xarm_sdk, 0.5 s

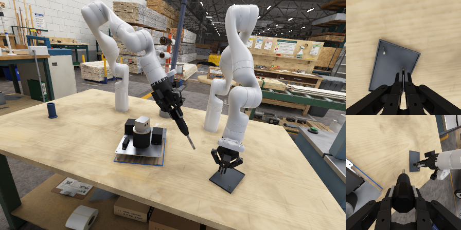R 476 180 236, 0 57 -82, 38 76 52, 34. L 499 412 47, 0 -3 -100, -11 -99 3, 2. Camera 1110 327 501, -89 -22 -39, -28 95 10
right.set_servo_cartesian([476.0, 180.1, 235.8, 147.6, -12.4, 161.2])
right.set_gripper_position(337)
left.set_servo_cartesian([498.8, 412.1, 46.6, 178.5, 0.0, -6.1])
left.set_gripper_position(19)

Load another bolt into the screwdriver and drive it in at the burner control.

right.set_servo_cartesian([475.9, 179.6, 237.2, 147.5, -12.5, 161.3])
right.set_gripper_position(240)
left.set_servo_cartesian([492.9, 394.3, 55.5, 169.4, -5.0, -24.6])
left.set_gripper_position(0)
